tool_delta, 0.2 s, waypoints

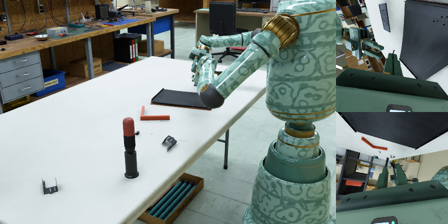R 133 495 1746, -30 46 -83, 90 42 -9, 23. L 137 508 1675, -12 47 87, -43 77 -48, 1. Base. Camera 648, -1 38 92, 100 2 0

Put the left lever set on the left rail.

R511509478488517486500 L521506495484514530499 B500500500
